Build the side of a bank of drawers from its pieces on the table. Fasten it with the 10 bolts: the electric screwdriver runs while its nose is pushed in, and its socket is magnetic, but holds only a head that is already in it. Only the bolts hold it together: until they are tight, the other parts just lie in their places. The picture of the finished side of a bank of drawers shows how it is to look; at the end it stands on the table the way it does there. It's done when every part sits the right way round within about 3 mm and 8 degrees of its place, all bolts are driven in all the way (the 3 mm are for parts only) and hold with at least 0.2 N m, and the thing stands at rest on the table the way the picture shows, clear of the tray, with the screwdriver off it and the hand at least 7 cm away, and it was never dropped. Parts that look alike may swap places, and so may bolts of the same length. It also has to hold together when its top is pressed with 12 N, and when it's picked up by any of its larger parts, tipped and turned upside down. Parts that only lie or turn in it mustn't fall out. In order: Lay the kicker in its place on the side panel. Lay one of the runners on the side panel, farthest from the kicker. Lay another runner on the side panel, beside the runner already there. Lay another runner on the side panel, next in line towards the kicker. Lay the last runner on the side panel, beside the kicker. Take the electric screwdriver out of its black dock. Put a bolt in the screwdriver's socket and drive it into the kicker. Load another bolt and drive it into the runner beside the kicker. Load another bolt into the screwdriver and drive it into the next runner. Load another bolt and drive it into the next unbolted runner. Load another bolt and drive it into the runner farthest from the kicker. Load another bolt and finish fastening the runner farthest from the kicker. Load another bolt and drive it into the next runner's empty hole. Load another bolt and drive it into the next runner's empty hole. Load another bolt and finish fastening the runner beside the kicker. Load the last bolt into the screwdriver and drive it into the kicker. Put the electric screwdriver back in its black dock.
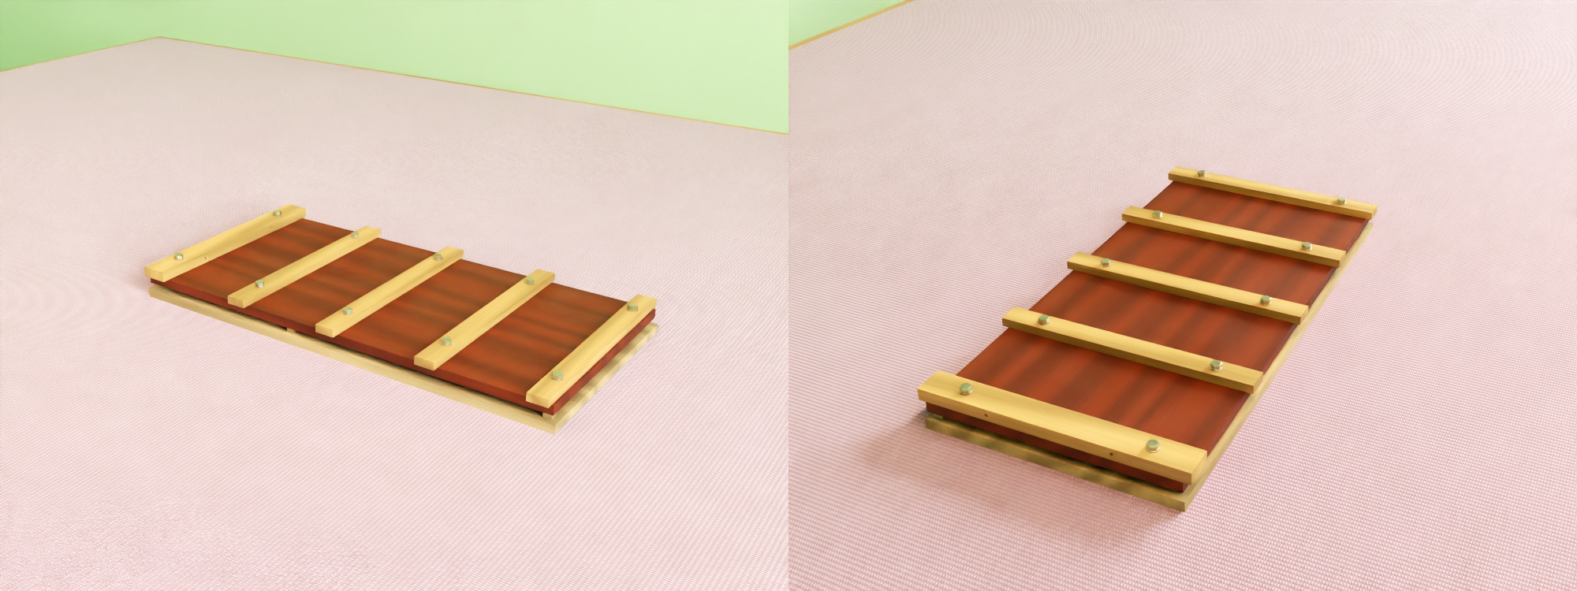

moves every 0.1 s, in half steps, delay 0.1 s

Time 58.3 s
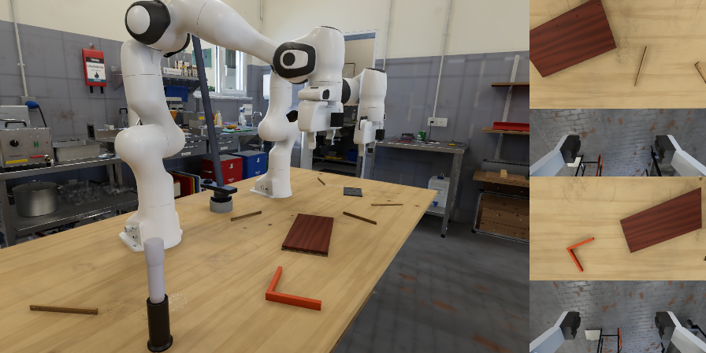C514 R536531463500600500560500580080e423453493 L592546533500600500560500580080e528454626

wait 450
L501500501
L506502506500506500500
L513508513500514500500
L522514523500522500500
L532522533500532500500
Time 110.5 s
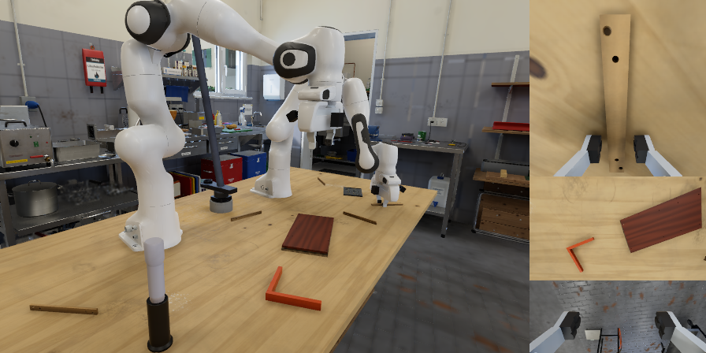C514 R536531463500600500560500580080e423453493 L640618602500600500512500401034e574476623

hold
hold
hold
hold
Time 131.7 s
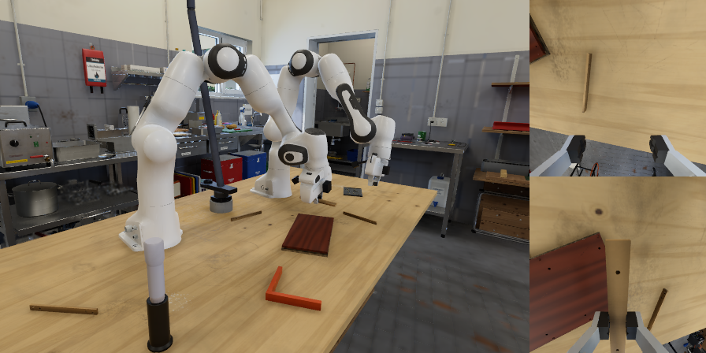C514 R553597548512597520553476581016e461474519 L618587575488599488561517578068e547459624

R497538511472464511500 L528518520517526480500
R497536508479472510500 L520514514513516487500
R499534507486480508500 L511508506507510493500
R499530504493488504500 L504504501
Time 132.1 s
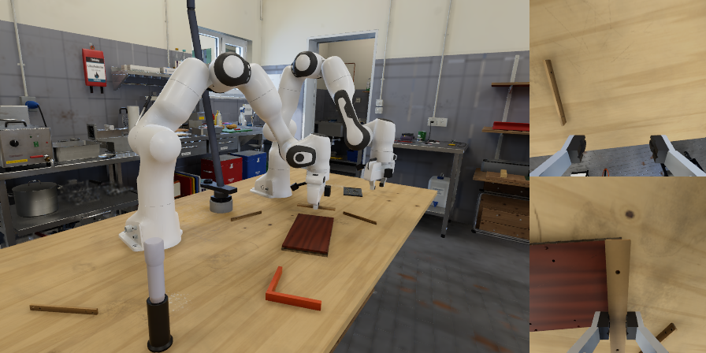C514 R553605550501600503532497595016e463480527 L624591579499600500574501567068e550461623

R500524503496494501500
R499516501
R499510501
R500504500
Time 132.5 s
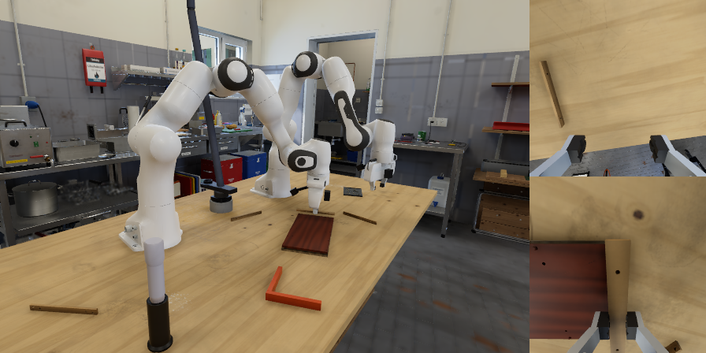C514 R553610551500600500528500596016e465484530 L624591579500600500575500566068e551461622

hold
hold
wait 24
R501506499
R501512499
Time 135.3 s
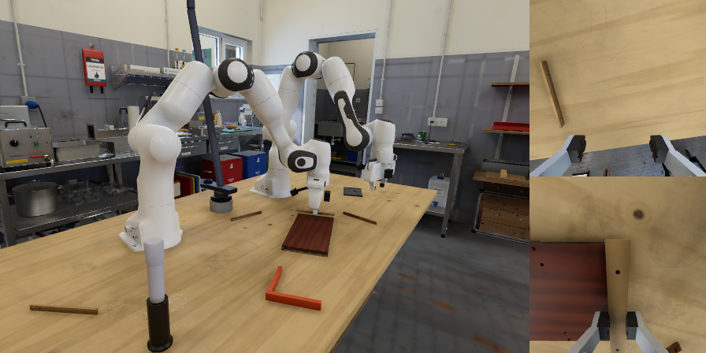C514 R553610551500600500528500596016e466484530 L624591579500600500575500566068e551461622

R501516499
R501514499
R501510499
R501506499
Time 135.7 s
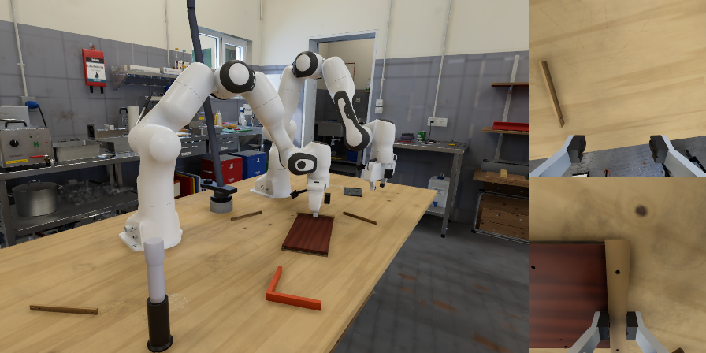C514 R553613550500600500528500596016e467486530 L624591579500600500575500566068e551461622

R500504500
R500502500
hold
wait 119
R500502500501500501515
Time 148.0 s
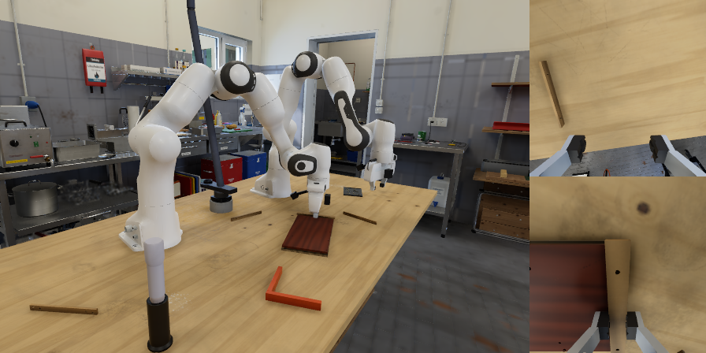C514 R553613550500600500528500596016e467486530 L624591579500600500575500566068e551461622

R500502500501500501504 L496500496
L490500493
L492500494
L497500497e506500511
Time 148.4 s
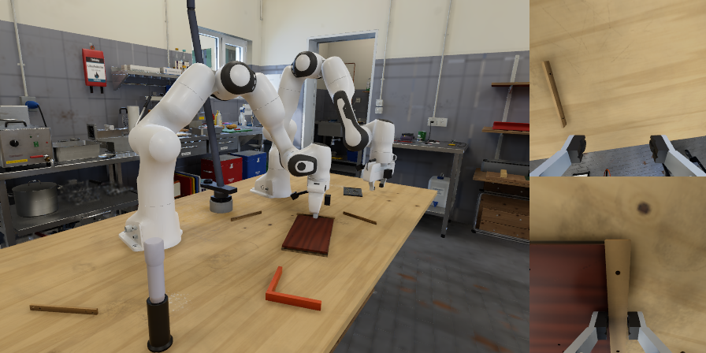C514 R553614550500600500528500596020e468486530 L623591578500600500575500566068e550461622

Le511500520
Le511500520
L500500500e510502519
Le511502520
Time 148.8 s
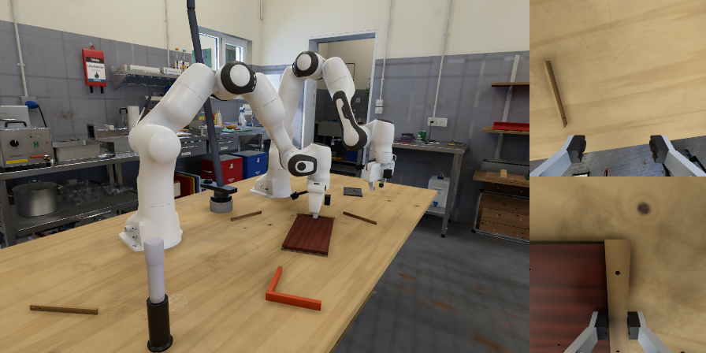C514 R553614550500600500528500596020e468486530 L623591578500600500575500566068e552461625

Le511502520
R500498500500500500507 L496500496
L483500483e501500504
R500496500 L469502469
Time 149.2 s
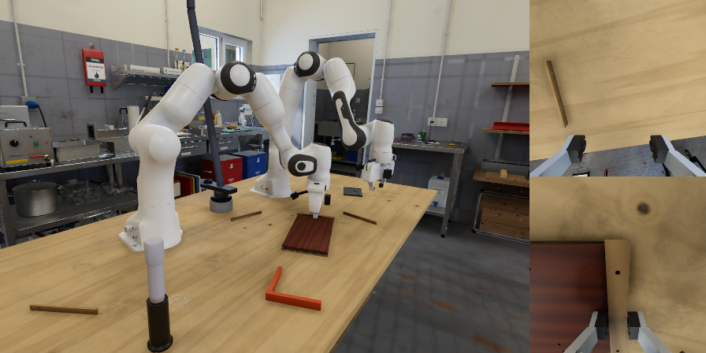C514 R553614550500600500528500596020e468486530 L622591577500600500575500566068e554461628

R500492500 L459504459
R500484500 L451506450
R497476500500498500500 L443512444
R496474499 L445516450e506504489
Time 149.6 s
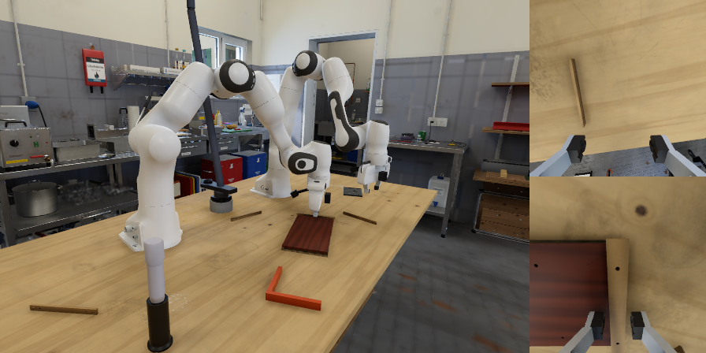C514 R553611550500600500528500596027e467485530 L613592568500600500575500566068e553461627

R497484500500498500500 L468510473e513506504
R497496500 Le515504516
Le517504520
R500500500500500500504 Le518506521
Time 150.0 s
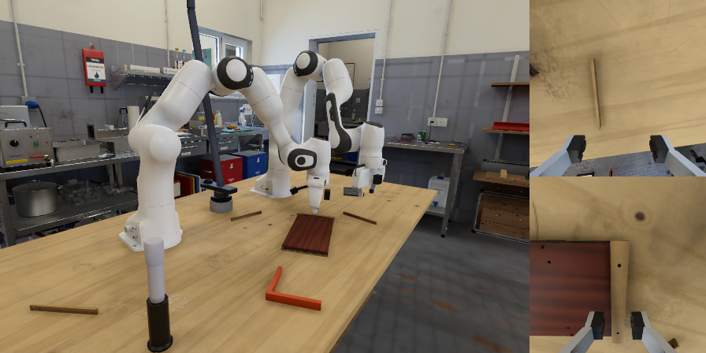C514 R552608550500600500527500596027e465482529 L607594562500600500575500566068e554462626

R490488498500496500500 L487506487
R476472498500488500505 L461518463e518510493
R456460498500480500500 L444526448
R436462495500472500507 L445528450
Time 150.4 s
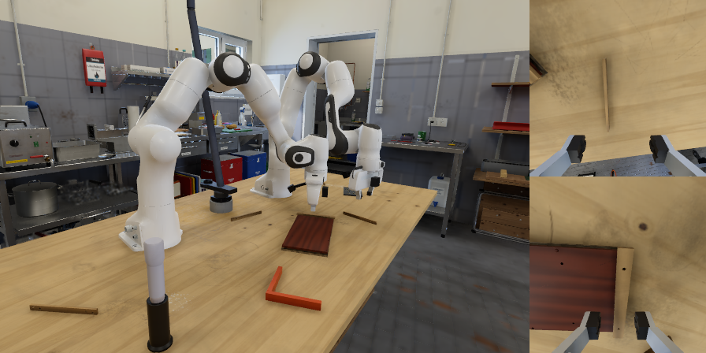C514 R549604550500600500521499598036e463480528 L601596557500600500575500566068e558463628

R418468493500466500500 L452524457e520516478
R404478493499460501507 L461522466
R395488493499456501500 L473516476
R393496490499456501508 L485510484
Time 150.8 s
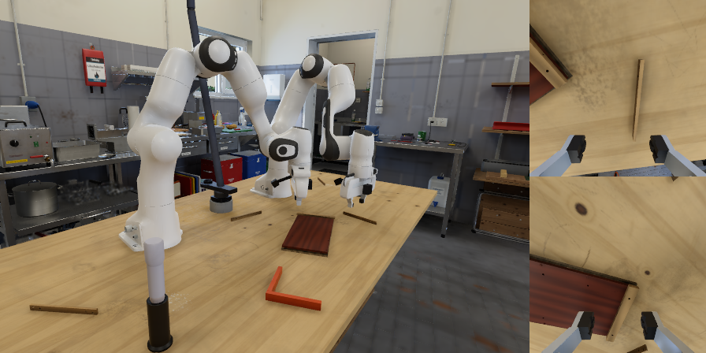C514 R531598549501600500494500600049e452469522 L592601549500600500575500566068e562466623

R393502490499454501500 L493506493
R394506492499454501505
R400510492500458503500
R410512493500460503505
